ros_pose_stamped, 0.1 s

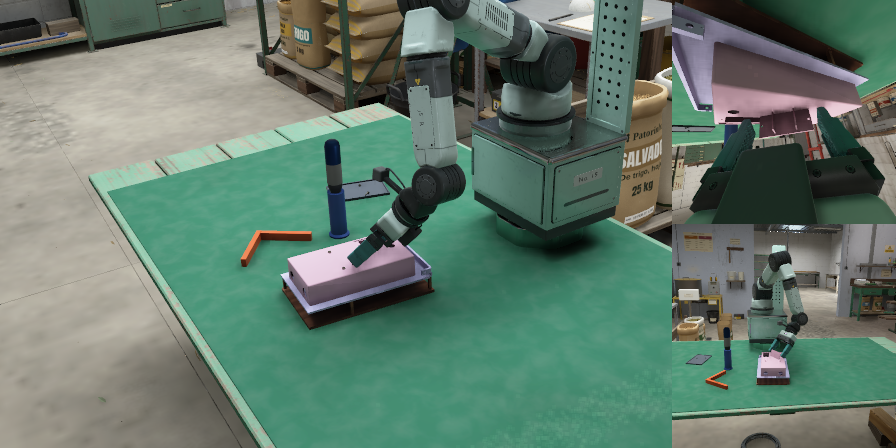R 448 18 109, 35 -58 -73, 86 52 0, 90. Camera 1069 1182 854, -38 -80 -46, -88 46 -8
pose: {position: {x: 0.4484, y: 0.0177, z: 0.1086}, orientation: {x: 0.458, y: 0.810, z: -0.180, w: 0.319}}
gripper: {position: 0.0900}

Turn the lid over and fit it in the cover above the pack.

pose: {position: {x: 0.4505, y: 0.0139, z: 0.1076}, orientation: {x: 0.471, y: 0.833, z: -0.142, w: 0.253}}
